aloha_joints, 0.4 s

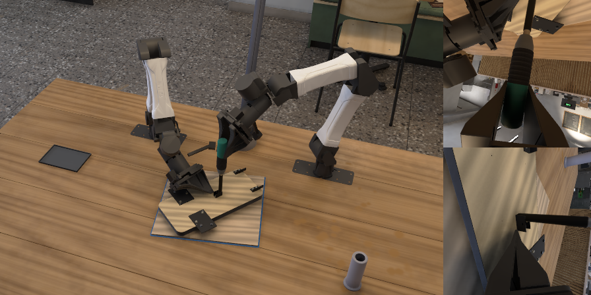R joints 33 2 149 -23 67 73, 303 -15 40, 39 73 -57, 27 50 82, 0. L joints 55 -20 121 22 107 12, 298 24 200, 69 -50 -52, 57 82 -3, 30. Camera 1355 363 1150, -73 -24 -64, -32 95 1
[0.968, -0.341, 2.104, 0.380, 1.861, 0.213, 0.40, 0.578, 0.037, 2.606, -0.406, 1.161, 1.270, 0.00]

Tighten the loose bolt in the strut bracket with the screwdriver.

[1.003, -0.416, 2.183, 0.318, 1.901, 0.200, 0.26, 0.578, 0.037, 2.606, -0.406, 1.161, 1.270, 0.00]
